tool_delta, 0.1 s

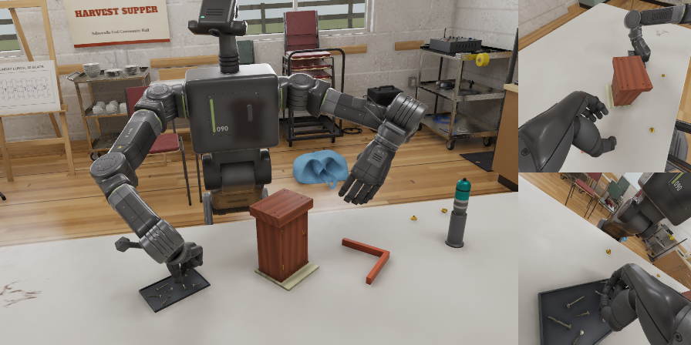R -225 643 836, 1 100 7, 13 -7 99, 0, tips 18 41 106, 19 53 107, 6 45 64, -10 43 57, -21 42 52. L 200 442 912, -27 81 52, 50 -35 80, 44, tips 15 -18 124, 21 -76 125, 4 -76 125, -13 -77 122, -28 -79 109. Base. Camera 654, -2 40 92, 100 5 0

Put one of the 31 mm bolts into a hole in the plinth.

R500500500t501505497i501495497m500500500r500501499l500500500 L500500500500500500501t500500500i500500500m500500500r500500500l500500500 B500500500
